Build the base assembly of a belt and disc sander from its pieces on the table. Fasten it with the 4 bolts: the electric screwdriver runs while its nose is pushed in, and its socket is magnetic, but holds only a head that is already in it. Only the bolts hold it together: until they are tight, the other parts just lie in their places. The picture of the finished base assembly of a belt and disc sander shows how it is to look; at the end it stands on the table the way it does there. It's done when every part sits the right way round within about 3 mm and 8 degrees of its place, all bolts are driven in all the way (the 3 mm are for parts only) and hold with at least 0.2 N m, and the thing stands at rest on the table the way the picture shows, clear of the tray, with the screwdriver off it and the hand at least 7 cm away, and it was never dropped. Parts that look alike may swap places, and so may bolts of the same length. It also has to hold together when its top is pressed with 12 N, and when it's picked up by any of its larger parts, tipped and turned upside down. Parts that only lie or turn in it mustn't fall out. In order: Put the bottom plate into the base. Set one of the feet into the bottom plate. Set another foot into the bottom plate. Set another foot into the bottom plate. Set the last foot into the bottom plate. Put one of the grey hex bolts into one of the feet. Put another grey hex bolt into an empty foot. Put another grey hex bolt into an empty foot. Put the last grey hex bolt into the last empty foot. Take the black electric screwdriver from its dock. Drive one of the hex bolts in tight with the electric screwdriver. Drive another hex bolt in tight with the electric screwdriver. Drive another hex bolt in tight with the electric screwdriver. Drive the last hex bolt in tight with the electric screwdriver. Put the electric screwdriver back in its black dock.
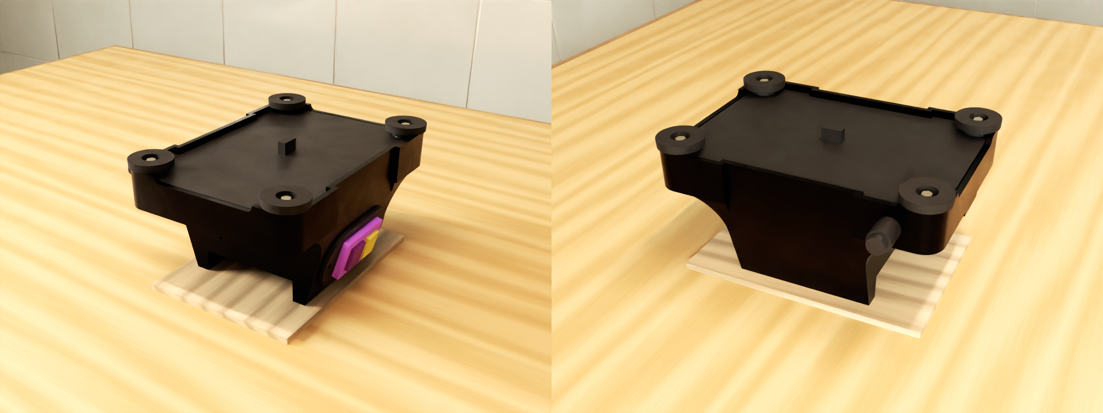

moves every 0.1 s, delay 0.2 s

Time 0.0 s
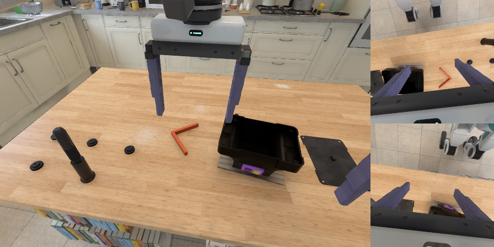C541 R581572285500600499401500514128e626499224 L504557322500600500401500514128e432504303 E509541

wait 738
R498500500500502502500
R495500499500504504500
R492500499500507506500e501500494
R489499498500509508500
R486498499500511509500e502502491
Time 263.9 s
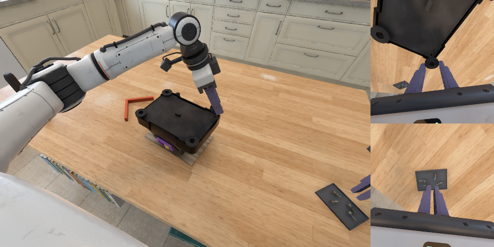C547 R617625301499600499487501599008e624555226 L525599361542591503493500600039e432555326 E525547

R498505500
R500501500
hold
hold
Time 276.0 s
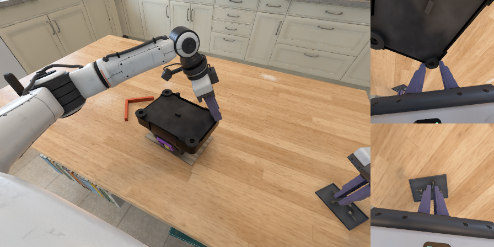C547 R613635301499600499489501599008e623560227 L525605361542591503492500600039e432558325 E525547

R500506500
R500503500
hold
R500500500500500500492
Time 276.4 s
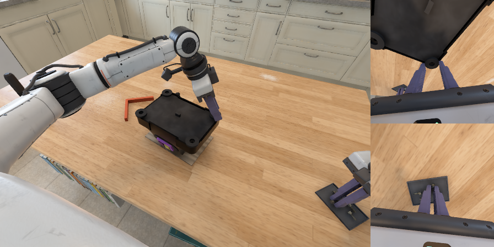C547 R613638301499600499489501599008e622561227 L525605361542591503492500600039e432558325 E525547

hold
hold
hold
hold
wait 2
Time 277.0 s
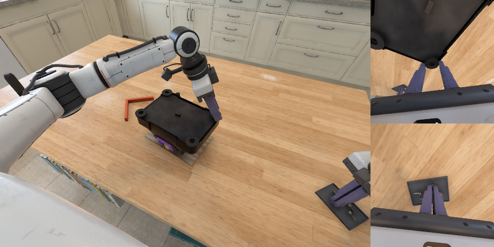C547 R613638301499600499489501599003e622561227 L525605361542591503492500600039e432558325 E525547

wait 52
L500501500500500500515
hold
hold
hold
hold
hold
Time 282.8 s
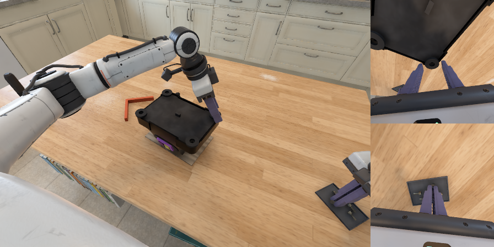C547 R613638301499600499489501599003e622561227 L525606361542591503492500600054e432558325 E525547

R500498500 L500496500
R500490500 L498489500
R496480501500501501500e503490500 L497480495498500498491
R487472501500504503500 L498471484494501494500
R474468502500507507500 L502467472490502490475
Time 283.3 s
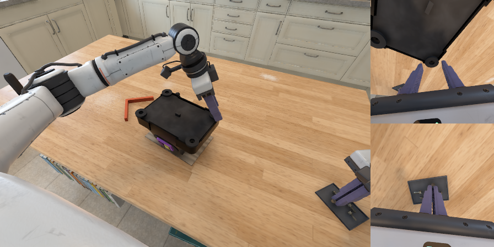C547 R612634301499600499490500599003e623559227 L525601360543590502493502600054e431557325 E525547

R461470504500511512500 L507469459485504486500
R452474506499514515500 L511473450482505484463
R448478506499515517500 L514477446481504483500
R446480507500516518500e498503502 L515482446481504483500
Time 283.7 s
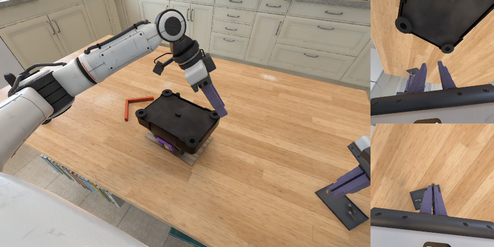C547 R597621302483599501506500600003e623557228 L527588343559579483500522598017e424559323 E525547

R445481507500516518500 L516490449483504484500
R445481507500516517500 L515497459487503488500
R446482507500516517500 L511504474492502493500e498513493
R447480509500515518500 L507506486
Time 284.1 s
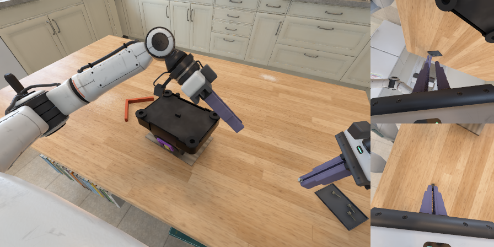C547 R573613305460591507529505596003e622560229 L534584322573557463511543590017e420569318 E525547

R448479511500515518500 L503505494499501499500
R451478512500514516500
R457476513501512513500
R466477512501508509500
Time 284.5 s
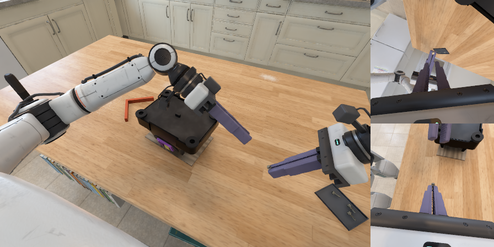C547 R550604309441579518547515587003e620565230 L536585319574554460514545588017e420570317 E525547

R479482510500504505500e497496512
R489488508
R496494504
hold
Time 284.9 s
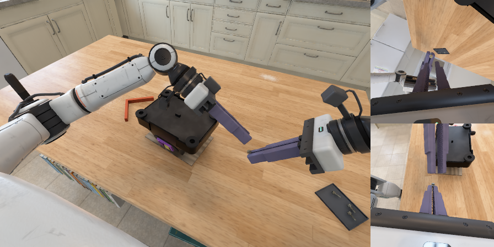C547 R540596314436574523552520583003e618564235 L536585319574554460514545588017e420570317 E525547

hold
hold
hold
hold
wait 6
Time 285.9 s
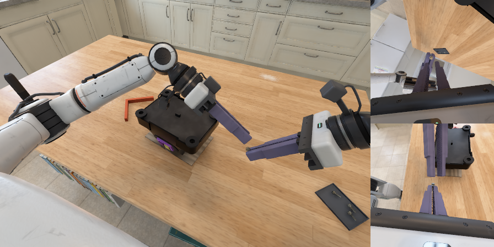C547 R539595314436574523552520583003e618564235 L536585319574554460514545588017e420570317 E525547

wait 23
L501500500
L502503499499498501500
L503506497498496502500
L504507496498496503500
L504507496499497503500
L504506496499498502500
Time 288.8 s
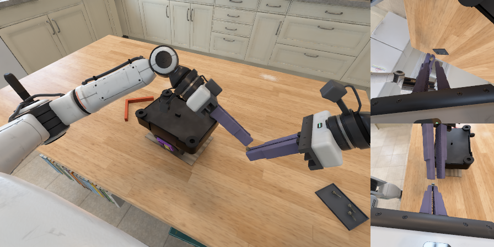C547 R539595314436574523552520583003e618564235 L537587318574555462509548587017e420571317 E525547

L503506496
hold
L501501499
L500500500500500500483
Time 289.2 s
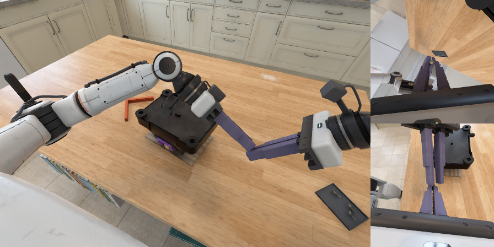C547 R539595314436574523552520583003e618564235 L539589316574556463506549587017e421571317 E525547

hold
hold
L500500500
hold
hold
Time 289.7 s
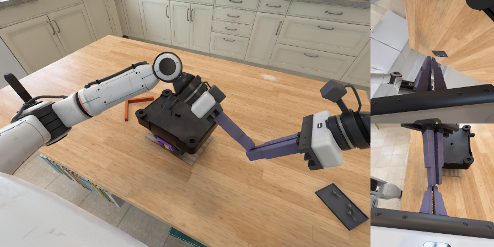C547 R539595314436574523552520583003e618564235 L539589316574556463506549587007e421571317 E525547

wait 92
R500500500500500500514
R500500500500500500512
hold
hold
hold
hold
R502498499 L499498501
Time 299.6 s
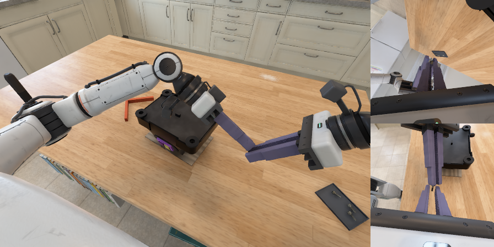C547 R539595314436574523552520583015e618564235 L539589316574556463506549587007e421571317 E525547

R507493498 L495492505
R515489495500500499500 L488487510501500500500
R526488493500500497500 L480484516502500501500
R538493491498500495500 L471484522504500504500
